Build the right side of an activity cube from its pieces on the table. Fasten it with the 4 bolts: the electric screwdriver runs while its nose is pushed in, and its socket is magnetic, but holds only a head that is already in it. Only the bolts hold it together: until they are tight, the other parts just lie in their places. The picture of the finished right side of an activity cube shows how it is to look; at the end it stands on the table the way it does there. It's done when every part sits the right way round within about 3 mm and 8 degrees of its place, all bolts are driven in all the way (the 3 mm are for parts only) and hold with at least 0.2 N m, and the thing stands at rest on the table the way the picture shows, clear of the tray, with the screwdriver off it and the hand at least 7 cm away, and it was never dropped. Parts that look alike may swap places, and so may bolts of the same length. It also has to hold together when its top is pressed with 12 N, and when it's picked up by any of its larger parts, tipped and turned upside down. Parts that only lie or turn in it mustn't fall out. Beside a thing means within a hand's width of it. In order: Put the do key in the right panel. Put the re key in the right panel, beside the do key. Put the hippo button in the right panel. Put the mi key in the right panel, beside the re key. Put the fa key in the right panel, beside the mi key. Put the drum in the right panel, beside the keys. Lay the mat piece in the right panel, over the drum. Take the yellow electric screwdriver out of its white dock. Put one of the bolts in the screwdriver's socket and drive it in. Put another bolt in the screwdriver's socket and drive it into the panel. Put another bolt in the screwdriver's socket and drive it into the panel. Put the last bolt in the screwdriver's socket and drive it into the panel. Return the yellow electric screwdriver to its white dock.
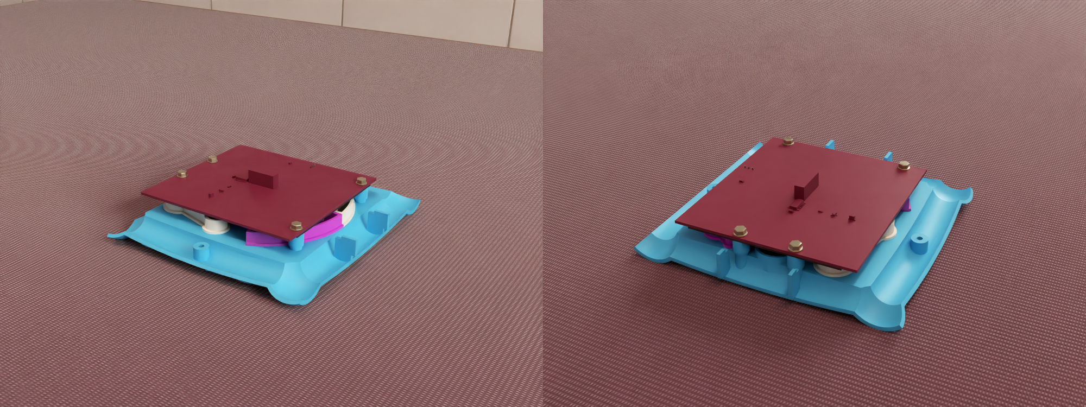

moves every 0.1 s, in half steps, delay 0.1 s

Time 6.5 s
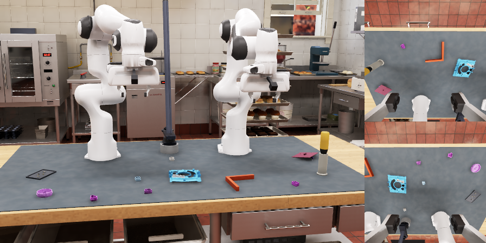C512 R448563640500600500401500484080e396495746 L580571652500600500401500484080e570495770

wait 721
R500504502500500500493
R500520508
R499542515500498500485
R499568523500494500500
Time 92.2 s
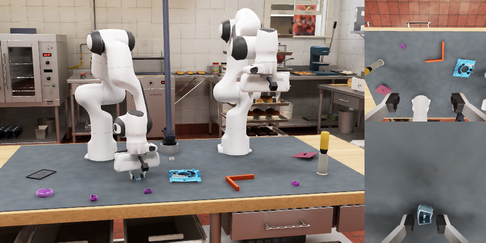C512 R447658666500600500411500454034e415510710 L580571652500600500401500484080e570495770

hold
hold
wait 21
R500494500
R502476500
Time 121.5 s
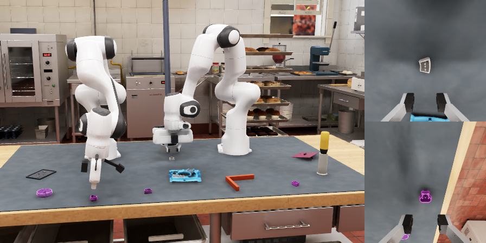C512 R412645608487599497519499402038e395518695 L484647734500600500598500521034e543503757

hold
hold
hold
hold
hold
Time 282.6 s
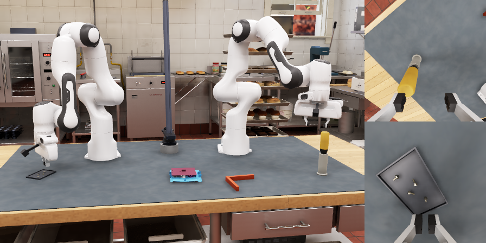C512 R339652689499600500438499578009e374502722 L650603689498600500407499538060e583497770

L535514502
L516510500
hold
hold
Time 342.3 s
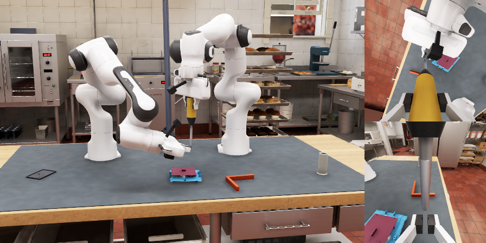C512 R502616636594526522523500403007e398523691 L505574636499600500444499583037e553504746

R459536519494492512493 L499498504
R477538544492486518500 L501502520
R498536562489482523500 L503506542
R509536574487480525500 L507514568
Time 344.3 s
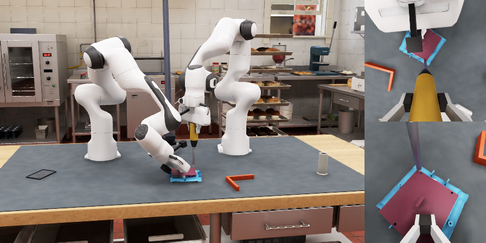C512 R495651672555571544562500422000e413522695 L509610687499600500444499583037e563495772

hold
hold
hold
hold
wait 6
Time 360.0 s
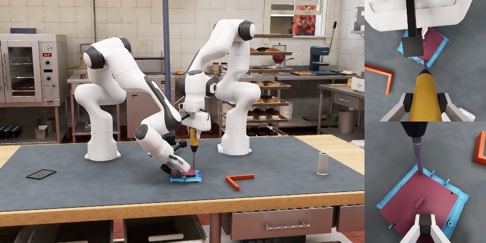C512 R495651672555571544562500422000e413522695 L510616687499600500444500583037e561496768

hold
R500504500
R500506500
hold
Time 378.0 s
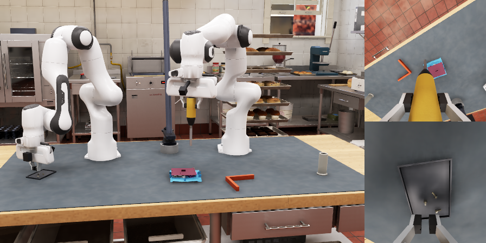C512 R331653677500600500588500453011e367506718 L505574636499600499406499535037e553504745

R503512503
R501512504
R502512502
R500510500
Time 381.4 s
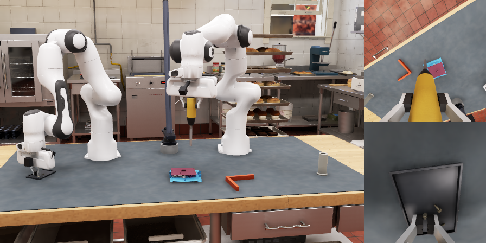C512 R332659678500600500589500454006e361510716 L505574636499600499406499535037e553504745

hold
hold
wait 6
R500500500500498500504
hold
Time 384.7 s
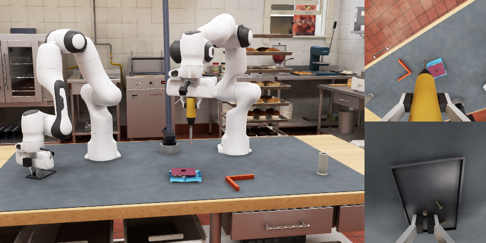C512 R331659677500600500589500454002e361510716 L505574636499600499406499535037e553504745

hold
hold
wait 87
R498500500
hold
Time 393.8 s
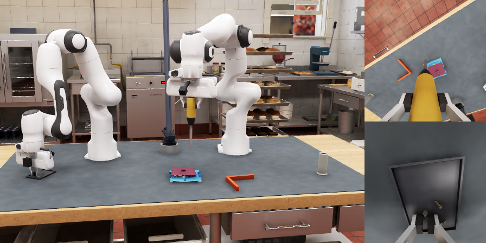C512 R331659676500600500589500454007e361510715 L505574636499600499406499535037e553504745

hold
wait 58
R500498500
hold
R500498500
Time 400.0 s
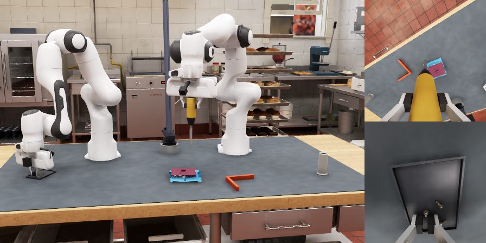C512 R331659676500600500589500454007e361510715 L505574636499600499406499535037e553504745

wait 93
R502500500500500500493
hold
R500500500
hold
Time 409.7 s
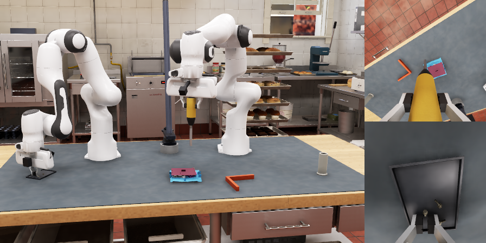C512 R331659676500600500589500454007e361510716 L505574636499600499406499535037e553504745

hold
hold
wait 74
R500496500
R502478500
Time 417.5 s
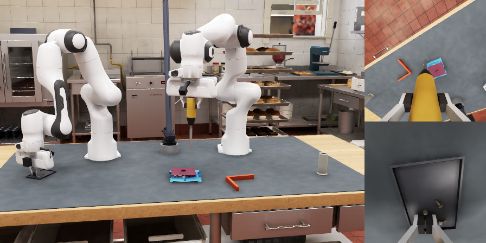C512 R331659676500600500589500454002e361510716 L505574636499600499406499535037e553504745

R509460494
R530448479502502498500
R555446463503504493500
R575450452503506487500
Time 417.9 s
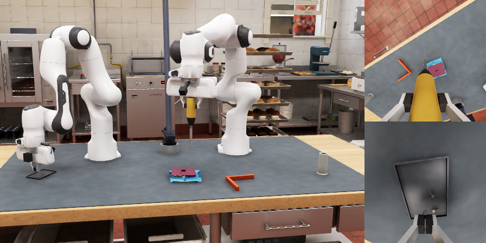C512 R334652675501600500588499453002e366505721 L505574636499600499406499535037e553504745

R587458450506510480500
R594468452509514477500
R594474454509516475500
R597476456508514473500
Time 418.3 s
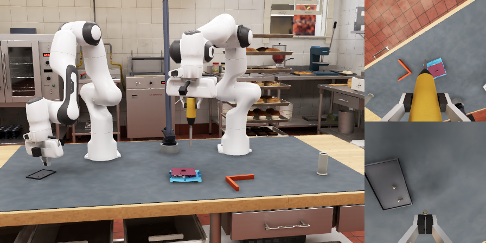C512 R351643664513599503584491446002e376501725 L505574636499600499406499535037e553504745

R599476455510514473500
R599478459513514475500
R598482463512514473500
R598484463510514473500
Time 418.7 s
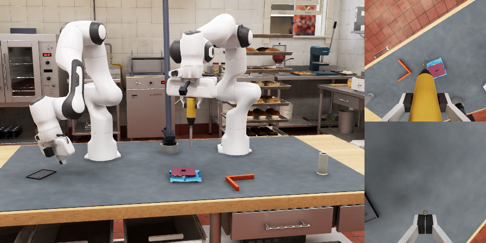C512 R372638655531595508574481436002e380501724 L505574636499600499406499535037e553504745

R598486463513514475500
R603484464515514476500
R605484466515514474500
R606484470513514475500
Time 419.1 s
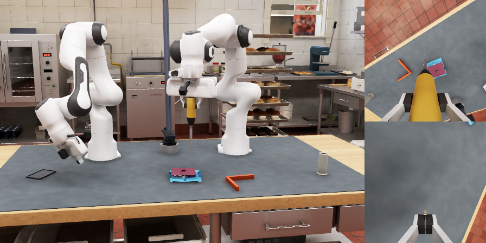C512 R393634647548587513563476426002e381502719 L505574636499600499406499535037e553504745

R604486472515514474500
R605486476515512476500
R606488478517512476500
R608488478517512476500
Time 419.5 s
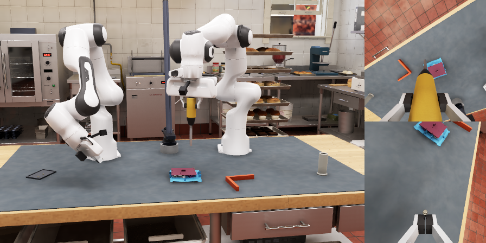C512 R415631641564576516551474418002e381505714 L505574636499600499406499535037e553504745

R606488480517512476500
R606488480517510476500
R606488480519510475500
R607490482519510475500
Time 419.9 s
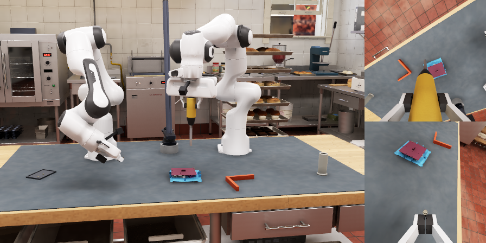C512 R438628637576562519540478411002e382510706 L505574636499600499406499535037e553504746

R608488486519510477500
R608490490519508477500
R607490494519508477500
R606492498519508477500
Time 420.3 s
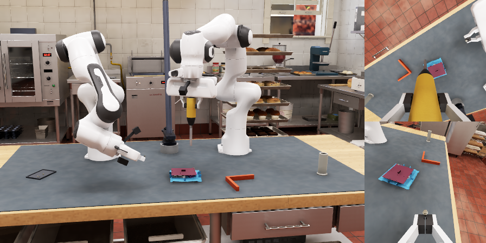C512 R461626634586545522532485406002e383517697 L505574636499600499406499535037e553504746

R607492502519508477500
R608494504521506477500
R605496503518506480500
R598500507513504487500
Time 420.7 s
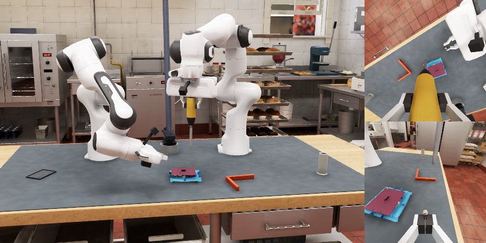C512 R484624634593527524526495404002e386526688 L505574636499600499406499535037e553504746

R589502513508502492500
R569504513505502495500
R545502508
R521500503
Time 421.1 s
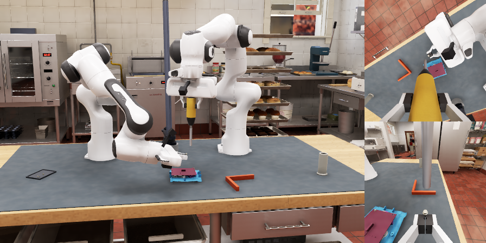C512 R502624636595518524525500403002e391533683 L505574636499600499406499535037e553504745

hold
hold
R500502500
hold
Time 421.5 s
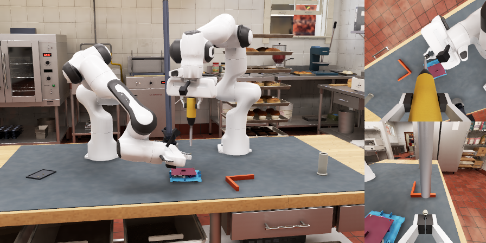C512 R505624636596518524524500403002e393534682 L505574636499600499406499535037e553504746

hold
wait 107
R500496500 L500498500500498500500
R498484500500500498500 L500498500500492500500
R498472500501500494500 L500496500500482500500
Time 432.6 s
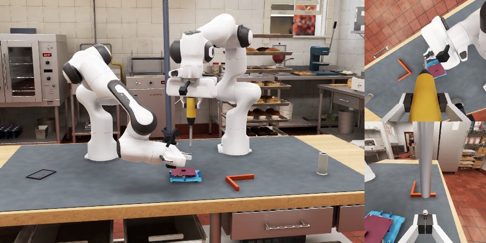C512 R505624636596518524524500403002e393534682 L505574636499600499406499535037e553504745

R498468500501500494500 L500498500500474500500
R498474500501500496500 L502498500500470500500
R500484498 L502498500500468500500
L502498500500470500500
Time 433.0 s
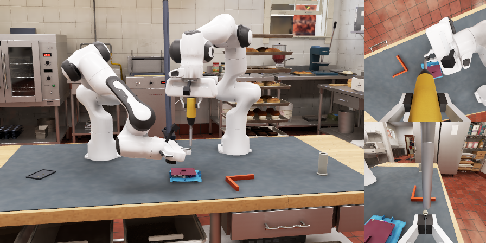C512 R505618636596514523524500403002e391531684 L505574636499600499402499518037e553504746

L500498500500478500500
L500498500500486500500
hold
L500498500500498500500
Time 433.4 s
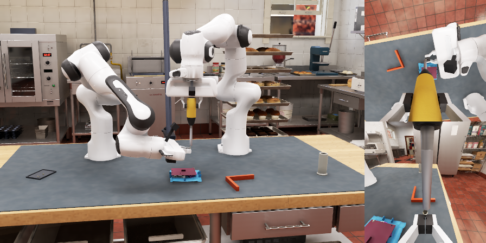C512 R505617636596514524524500403002e391531684 L505574636499600499400499500037e553504746

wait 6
R500498500
R500496500
R502492500
R502490498500500498500
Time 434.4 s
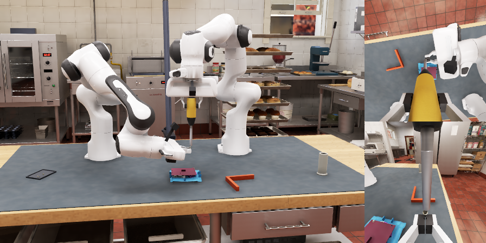C512 R505617636596514524524500403002e391531684 L505574636499600499400499499037e553504746

R502490498
R502494500
R504496501500500500500
hold
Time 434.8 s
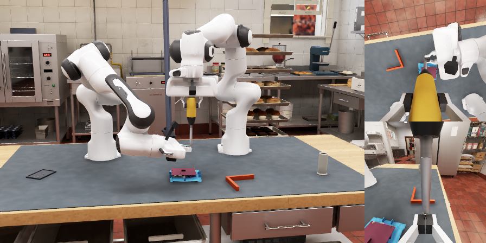C512 R505615636596513524524499403002e391530685 L505573636500600499400499499037e553504746

R502496500498500502500
R502496500499500504500
R500496500499500506500
R498498500499500506500
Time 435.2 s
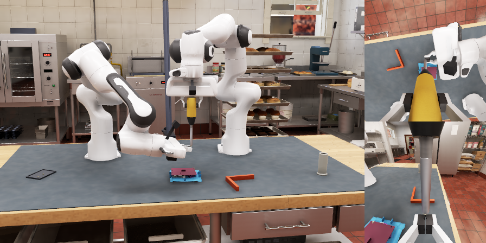C512 R505615636596515523524499403002e392529685 L505573636500600499400500499037e553504746

R498498500497500507500 L500500500500498502500
R498498498497500507500 L500500500500494500500
R498498498499500506500 L500500500500490500500
R498498498 L500502500500486500500
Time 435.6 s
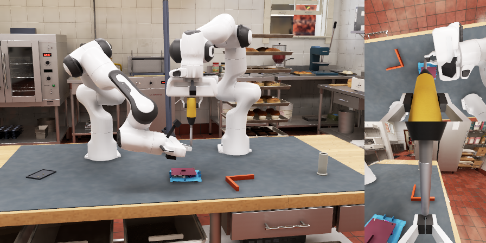C512 R505615636595521523524499403002e393527687 L505573636500600499400499497037e553504746

L500500500500486500500
L500500500500488500500
L500500502500488500500
L500502502500486500500
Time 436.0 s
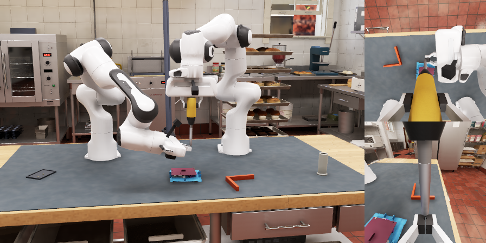C512 R505615636595522523524500403001e393527687 L505573636499600499401499487037e553504746

L500502500500488500500
L500502500502488500500
L502502500502488500500
hold
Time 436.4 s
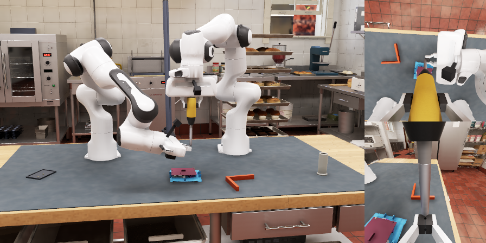C512 R505615636595522523524500403001e393527687 L505574636499600499403499478037e553504746

L502502502500498500500
hold
hold
hold
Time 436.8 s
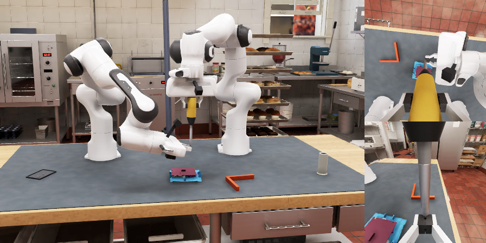C512 R505615636595522523524500403001e393527687 L505574636499600498403499474037e553504746

L500500500
hold
hold
hold
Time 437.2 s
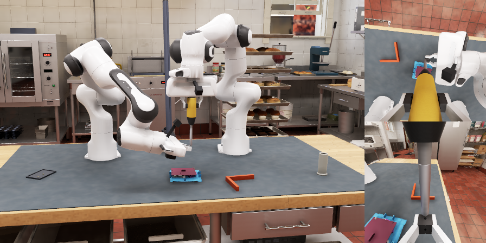C512 R505615636595522523524500403001e393527687 L505574636499600498403499475037e553504746

hold
hold
hold
hold
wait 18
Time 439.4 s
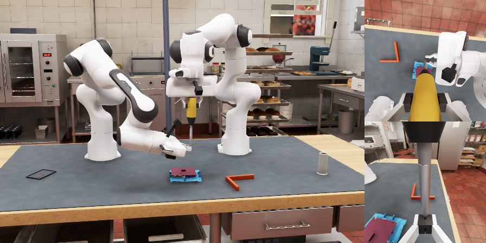C512 R505615636595522523524500403001e393527687 L505574636499600498403499475037e553504746

hold
hold
hold
hold
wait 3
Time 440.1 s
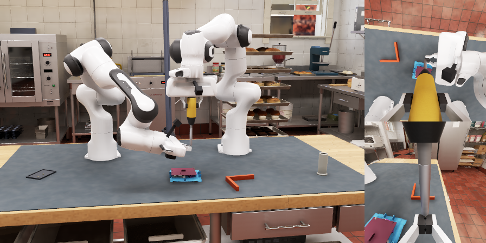C512 R505615636595522523524500403000e393527687 L505574636499600498403499475037e553504746

hold
hold
hold
hold
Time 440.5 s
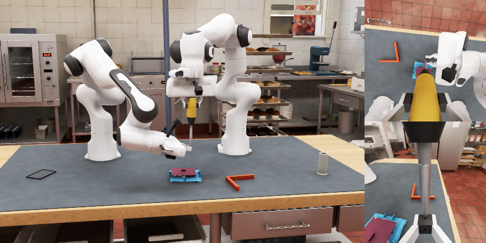C512 R505615636595522523524500403001e393527687 L505574636499600498403499475037e553504746

hold
hold
hold
hold
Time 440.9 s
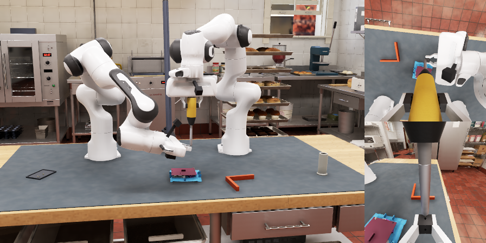C512 R505615636595522523524500403000e393527687 L505574636499600499403499475037e553504746

hold
hold
hold
hold
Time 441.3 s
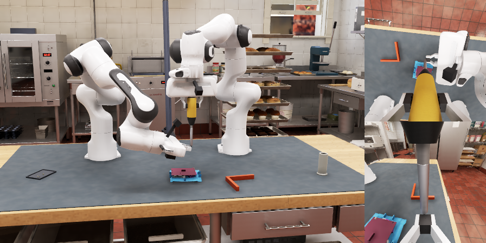C512 R505615636595522523524500403000e393527687 L505574636500600499403500474037e553504746

hold
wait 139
R494502499
R474504494
R502500500 L502498500500500500500
